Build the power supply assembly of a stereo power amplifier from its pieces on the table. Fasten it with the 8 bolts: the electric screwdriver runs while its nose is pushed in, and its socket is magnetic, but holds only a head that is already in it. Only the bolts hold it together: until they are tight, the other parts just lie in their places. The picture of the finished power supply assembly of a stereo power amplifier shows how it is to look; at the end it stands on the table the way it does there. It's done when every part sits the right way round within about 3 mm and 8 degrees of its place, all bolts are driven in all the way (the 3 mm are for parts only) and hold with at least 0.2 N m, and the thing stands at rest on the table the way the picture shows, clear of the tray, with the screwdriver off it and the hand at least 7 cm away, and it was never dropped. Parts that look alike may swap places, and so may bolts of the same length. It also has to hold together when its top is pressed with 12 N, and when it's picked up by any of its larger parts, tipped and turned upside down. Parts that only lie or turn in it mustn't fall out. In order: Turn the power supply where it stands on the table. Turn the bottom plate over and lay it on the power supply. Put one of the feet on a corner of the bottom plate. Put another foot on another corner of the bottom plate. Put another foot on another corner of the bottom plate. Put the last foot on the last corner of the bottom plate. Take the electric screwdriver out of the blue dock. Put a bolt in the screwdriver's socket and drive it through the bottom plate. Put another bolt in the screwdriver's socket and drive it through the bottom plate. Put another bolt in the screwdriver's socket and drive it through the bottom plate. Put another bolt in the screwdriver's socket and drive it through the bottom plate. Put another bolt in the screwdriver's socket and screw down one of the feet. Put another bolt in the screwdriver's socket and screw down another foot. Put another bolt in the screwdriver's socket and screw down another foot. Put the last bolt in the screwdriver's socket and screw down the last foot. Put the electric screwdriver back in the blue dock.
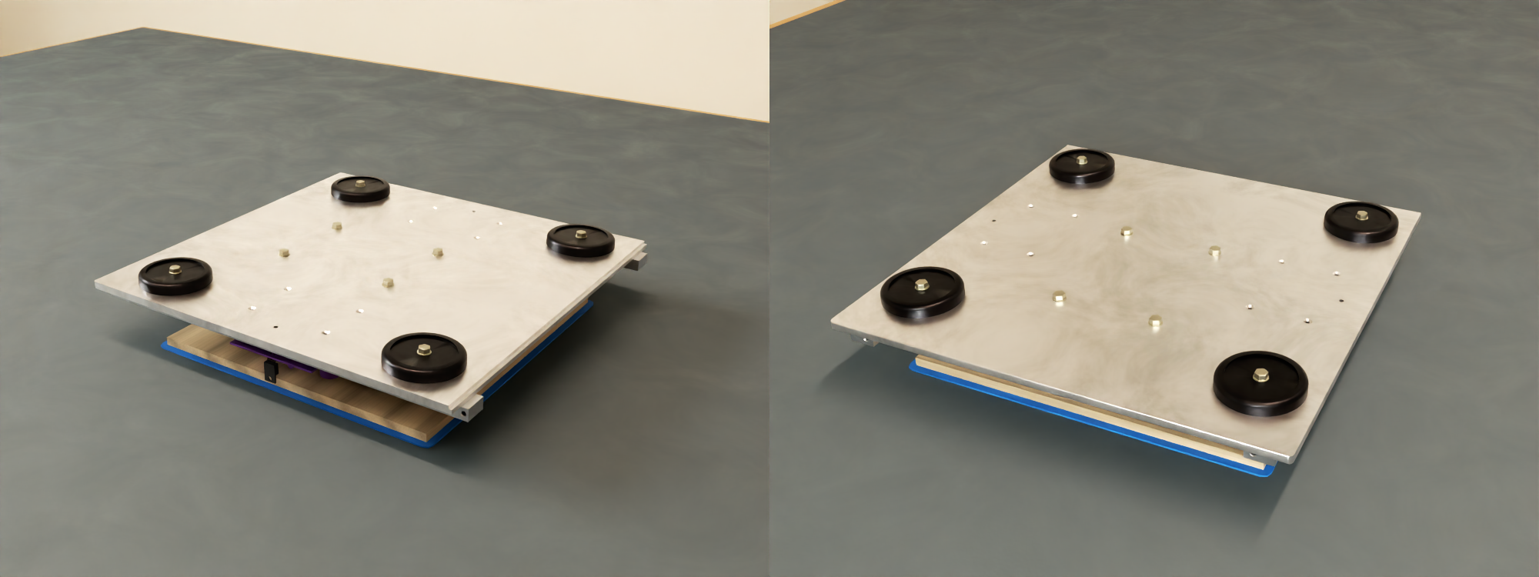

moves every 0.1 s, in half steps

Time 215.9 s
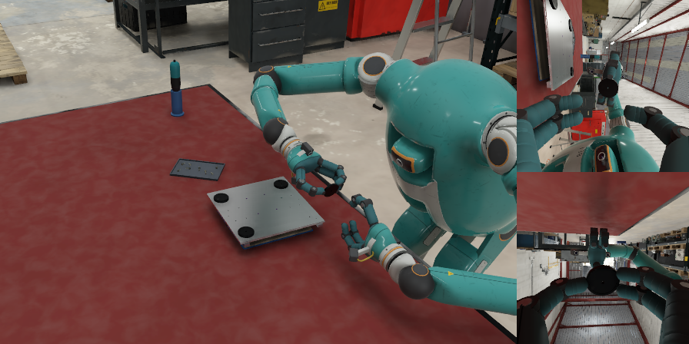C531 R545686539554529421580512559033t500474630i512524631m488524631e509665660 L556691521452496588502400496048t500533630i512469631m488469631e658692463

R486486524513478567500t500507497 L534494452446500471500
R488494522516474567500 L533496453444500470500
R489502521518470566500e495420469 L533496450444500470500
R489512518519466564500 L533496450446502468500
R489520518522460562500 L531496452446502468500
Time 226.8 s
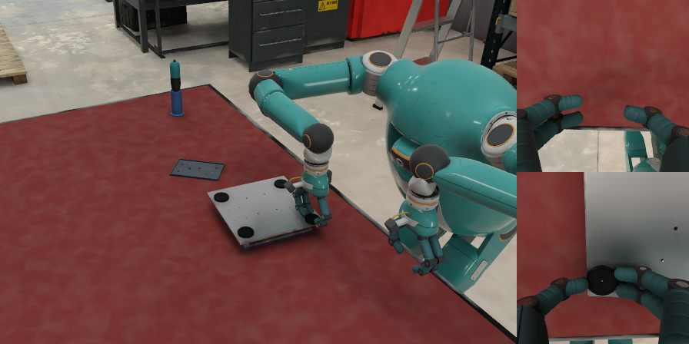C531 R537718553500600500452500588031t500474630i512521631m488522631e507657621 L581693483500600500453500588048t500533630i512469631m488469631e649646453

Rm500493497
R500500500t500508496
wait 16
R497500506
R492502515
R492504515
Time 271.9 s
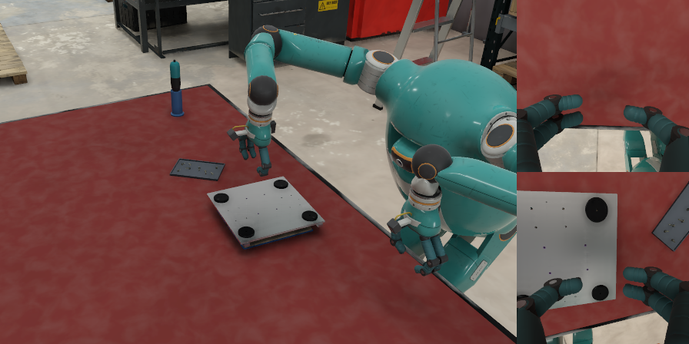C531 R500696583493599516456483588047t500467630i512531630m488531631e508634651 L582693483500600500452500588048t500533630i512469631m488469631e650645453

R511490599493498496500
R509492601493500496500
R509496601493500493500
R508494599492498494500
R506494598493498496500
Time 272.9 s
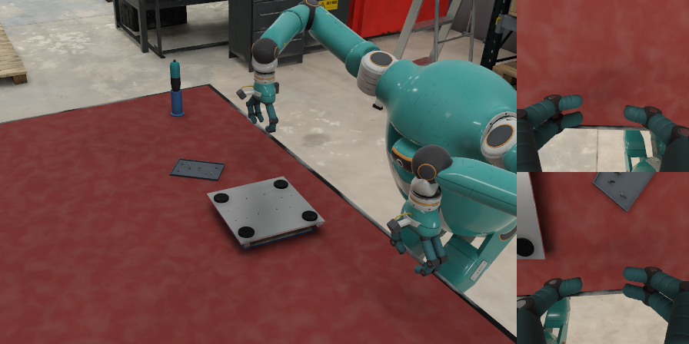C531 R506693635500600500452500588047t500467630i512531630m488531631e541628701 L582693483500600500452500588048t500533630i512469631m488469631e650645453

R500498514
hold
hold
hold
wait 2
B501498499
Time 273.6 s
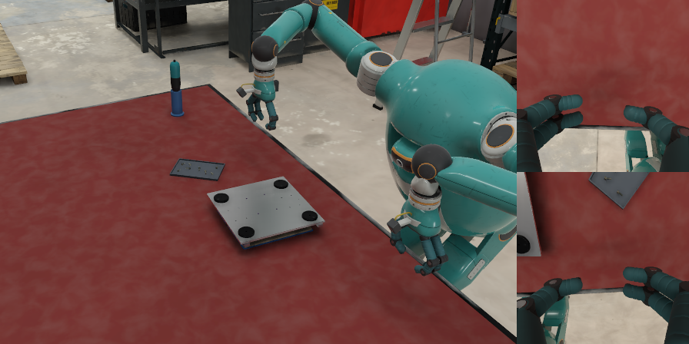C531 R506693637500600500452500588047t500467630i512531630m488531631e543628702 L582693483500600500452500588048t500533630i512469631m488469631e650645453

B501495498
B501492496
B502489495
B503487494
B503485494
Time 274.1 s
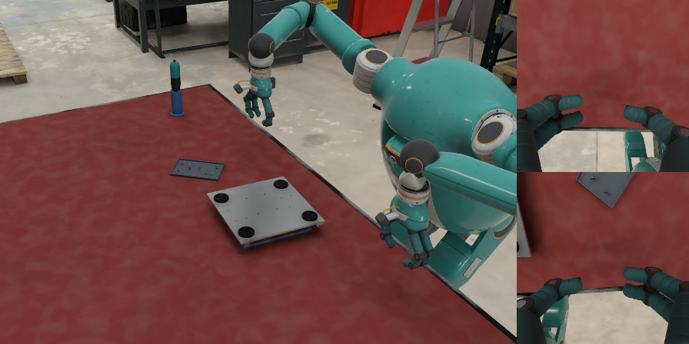C531 R503693643500600500454500589047t500467630i512531630m488531631e541628707 L576693488500600500454500589048t500533630i512469631m488469631e645645457

B503483493
B504481491
B504479490
B505476489
B505474489
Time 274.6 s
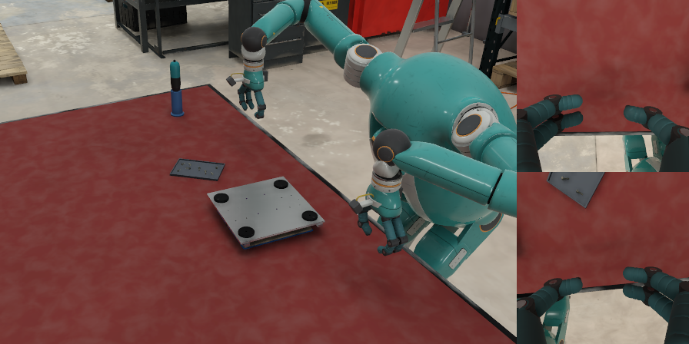C531 R497693657500600500457500590047t500467630i512531630m488531631e538628719 L565693499500600500457500590048t500533630i512469631m488469631e633645465

B505472488
B505471487
B506469486
B507468485
B507466485
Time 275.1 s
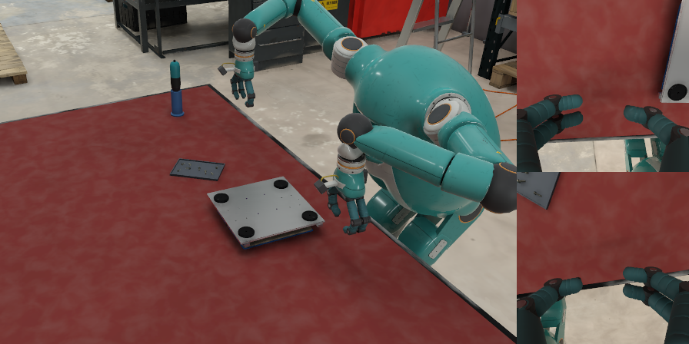C531 R491693676500600500462500592047t500467630i512531630m488531631e534628737 L551693515500600500462500592048t500533630i512469631m488469631e615645479

B506465485
B506464484
B507463483
B507462483
B507461483
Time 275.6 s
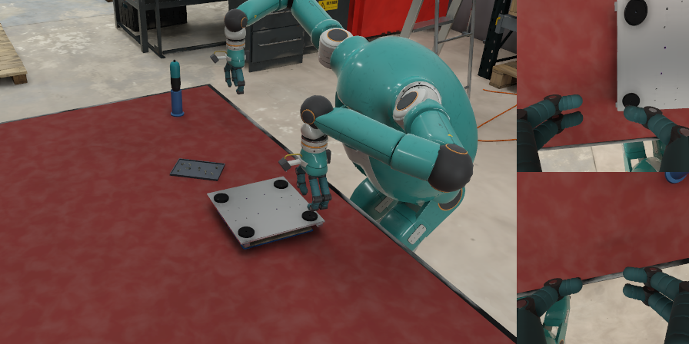C531 R482693703500600500468500595047t500467630i512531630m488531631e530628759 L531693539500600500468500595048t500533630i512469631m488469631e596645496

B508461482
B508461482
B507461482
B507461483
B507461483
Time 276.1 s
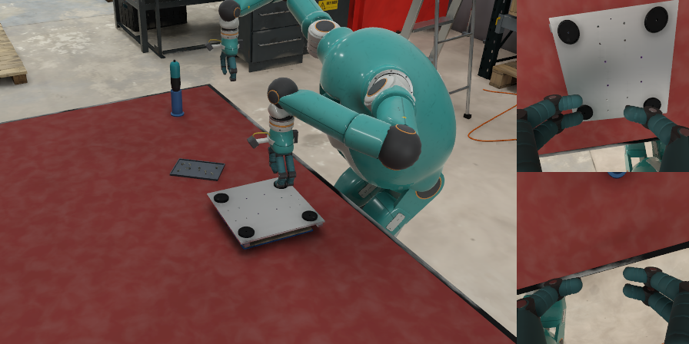C531 R477693728500600500474500597047t500467630i512531630m488531631e528628783 L516693561500600500474500597048t500533630i512469631m488469631e575645517

B507461483
B508461482
B508462483
B507463483
B506464484
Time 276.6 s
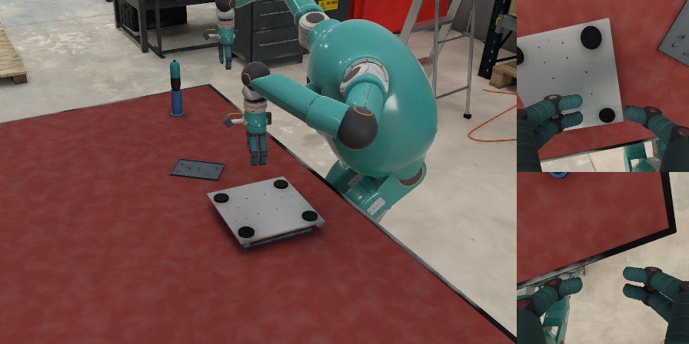C531 R472693758500600500481500598047t500467630i512531630m488531631e527628807 L498693588500600500481500598048t500533630i512469631m488469631e556645538

B506465484
L500500500 B506466485
B507468486
B506469486
B506471487
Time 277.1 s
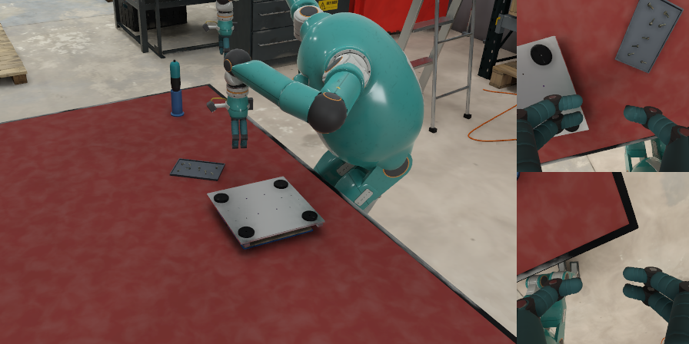C531 R470693781500600500487500599047t500467630i512531630m488531631e528628827 L487693610500600500487500599048t500533630i512469631m488469631e541645557

B505473488
B505474489
B505476489
B504479490
B503481491
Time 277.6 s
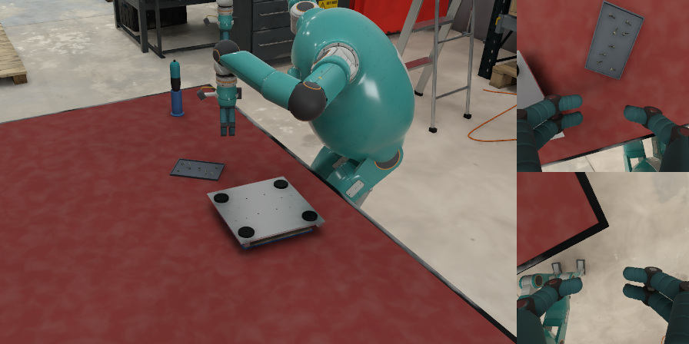C531 R470693799500600500491500600047t500467630i512531630m488531631e529628842 L479693627500600500491500600048t500533630i512469631m488469631e531645572

B503483492
B503485494
B503488495
B502490495
B501492496
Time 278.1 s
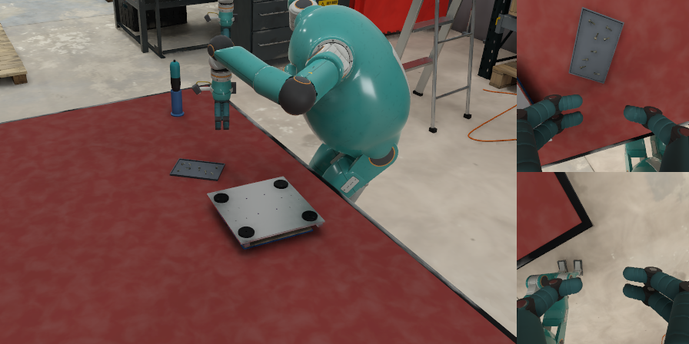C531 R470693807500600500493500600047t500467630i512531630m488531631e530628851 L475693635500600500493500600048t500533630i512469631m488469631e525645581

B501495498
hold
hold
hold
hold
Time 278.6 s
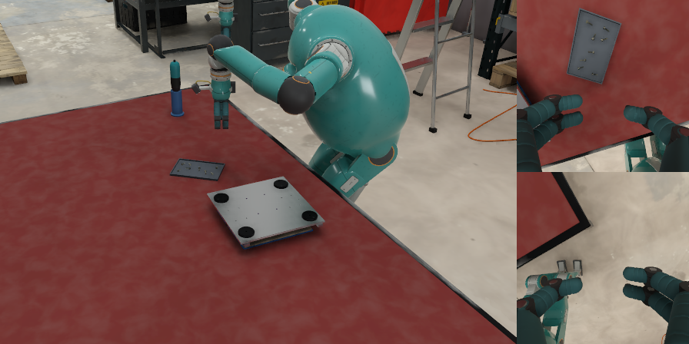C531 R470693809500600500493500600047t500467630i512531630m488531631e530628852 L475693637500600500493500600048t500533630i512469631m488469631e525645582

hold
hold
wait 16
L499500501
L495494510
L488488522500502500500
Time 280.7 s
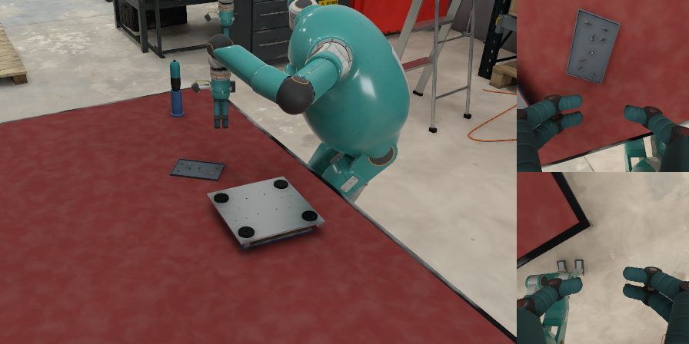C531 R470693809500600500493500600047t500467630i512531630m488531631e530628852 L474692638500600500493500600048t500533630i512469631m488469631e523646582

L476480544500504500500
L464470564500506500500e418512538
L459466576500508500500e413484548
L458464581500508500500e419466554
L456464582500506500500e423462561
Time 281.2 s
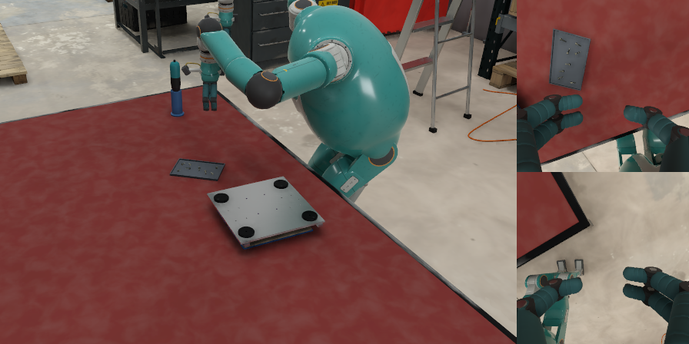C531 R470693809501600500493500600047t500467630i512531630m488531631e530629852 L465685655501600500499500600048t500533630i512469631m488469631e503645593

L455464583501506501500e430458565
L456474585500508500500e434468570
Re500502500 L456472585500508500500e439466573
L456474585501508501500e449464575
Re500506500 L456478582501508501500
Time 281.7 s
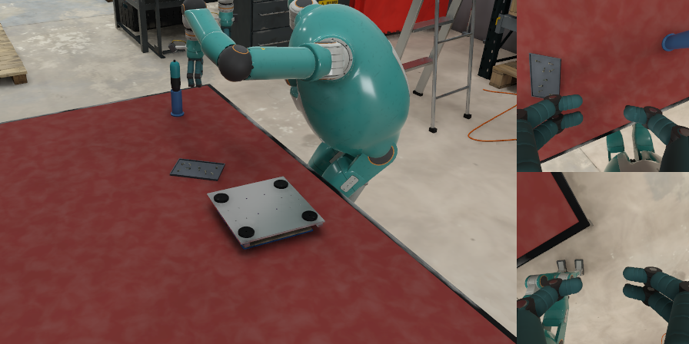C531 R470693809500600500493500600047t500467630i512531630m488531631e530627852 L453677678501600500506500600048t500533630i512469631m488469631e485636614

L455474583501508501500e458470581
Re503512500 L455488583500506500500e466466584
L452476586501506504500
L453490585500508500500
L453484585501508501500
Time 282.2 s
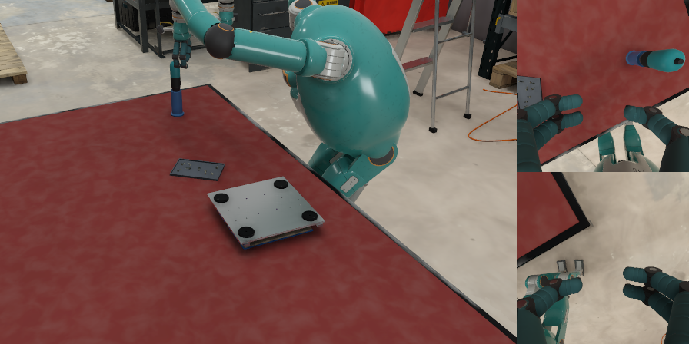C531 R470693809500600500493500600047t500467630i512531630m488531631e530628852 L441672700500600500512500599048t500533630i512469631m488469631e475629638

L453490585501508501500
L456492582501508501500
L461496575499506501500
L468500557499506501500
L479500536501504501500
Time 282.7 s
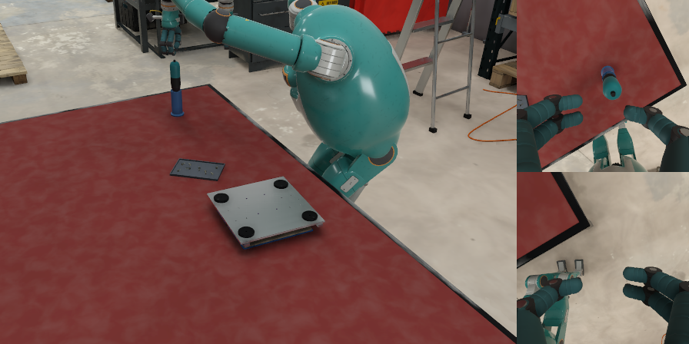C531 R470693809500600500493500600047t500467630i512531630m488531631e530628852 L429669723501600499520500598048t500533630i512469631m488469631e473628665

L490500515
L496500504
hold
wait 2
Lm500499500
Lt500505506i500494506m500494506
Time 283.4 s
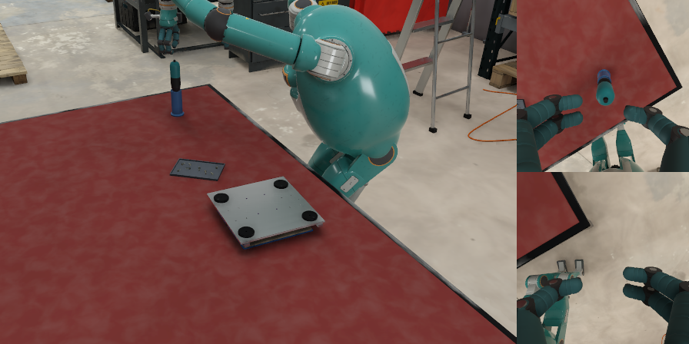C531 R470693809500600500493500600047t500467630i512531630m488531631e530628852 L427669725500600500520500598048t500533630i512468631m488469631e473628668

Lt500519515i500480514m500480514
Lt500533515i500471515m500471515
Lt500534510i500469510m500468510
Lt500524502m500480504
Lt500512499i500487500m500488500
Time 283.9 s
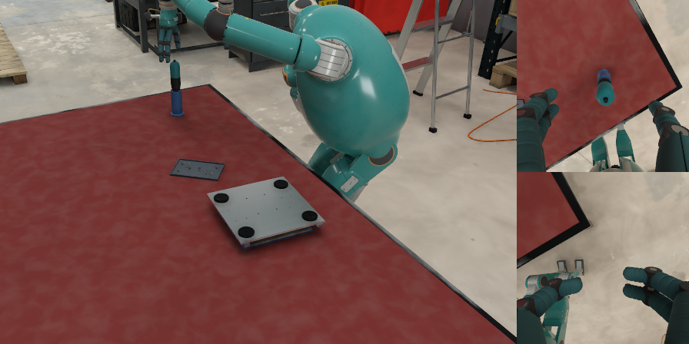C531 R470693809500600500493500600047t500467630i512531630m488531631e530628852 L428669725500600500520500598122t500571647i512433647m488432647e473628668

Li500493499m500494499
hold
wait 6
L501502501t500498501i500502501m500502501
L501504501t500487504i500510503m500510503
L504510502t500477506i500518505m500518505
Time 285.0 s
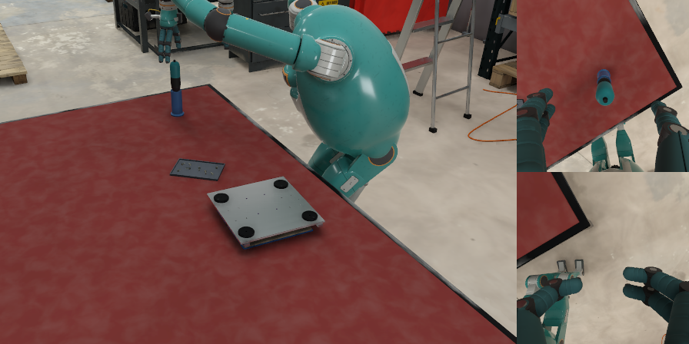C531 R470693809500600500493500600047t500467630i512531630m488531631e530628852 L428669725500600500520500598126t500572647i512428647m488429647e473628668

L507516504t500465505i500527505m500527505
L508526506
L507538504t500475499i500520501m500520501
L504548502t500490498i500509499m500509499
L501556499t500488495i500512497m500512497
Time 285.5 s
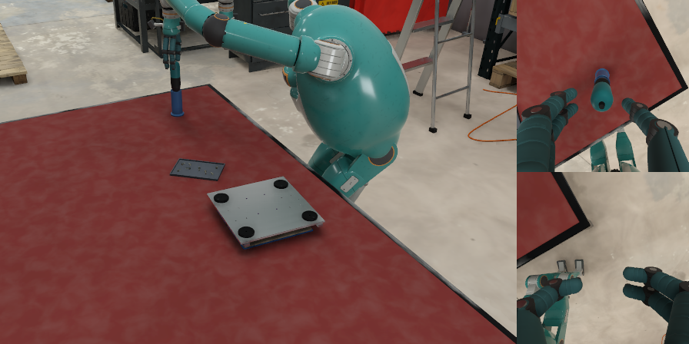C531 R470693809500600500493500600047t500467630i512531630m488531631e530628852 L430678726500600500520500598057t500533651i512459652m488459652e472633666

L500558500t500494495i500507496m500507496
L500556500t500512496i500496496m500496496
L501552501t500521498i500487497m500487497
L500546500
L500538500
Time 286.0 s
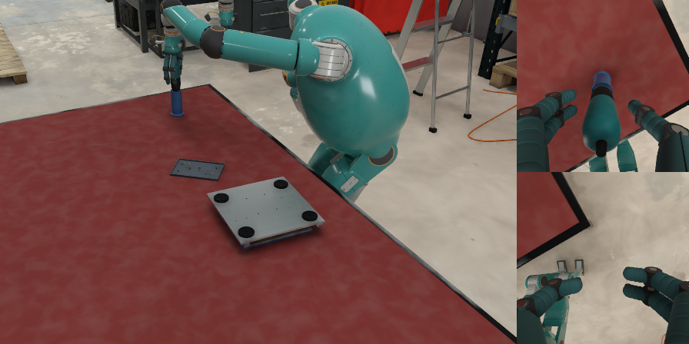C531 R470693809500600500493500600047t500467630i512531630m488531631e530628852 L430693726500600500520500598073t500545646i512455647m488456647e470640664

L499528499
L500518500
hold
hold
hold
hold
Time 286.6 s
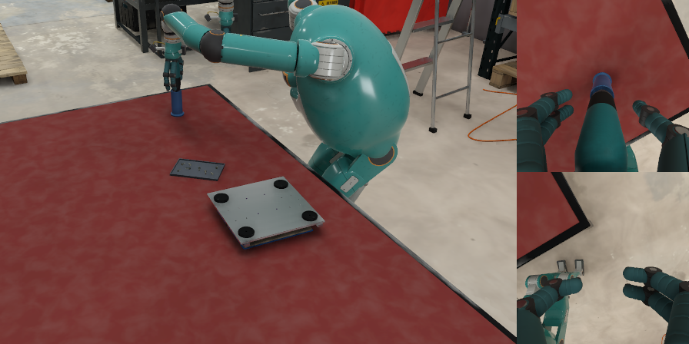C531 R470693809500600500493500600047t500467630i512531630m488531631e530628852 L430697726500600500520500598079t500549646i512452647m488453647e470643663

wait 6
L500502500
L500506500
L501510499
L500512500
L500512500
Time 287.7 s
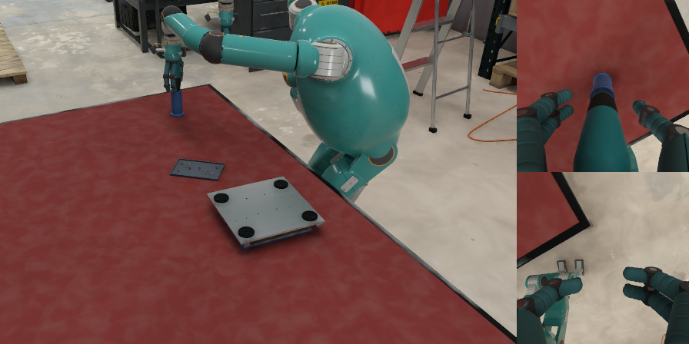C531 R470693809500600500493500600047t500467630i512531630m488531631e530628852 L430698726500600500520500598079t500549646i512452647m488453647e470644663

L501512501
L500510500
hold
L501504499
hold
Lt500494500i500505500m500505500
hold
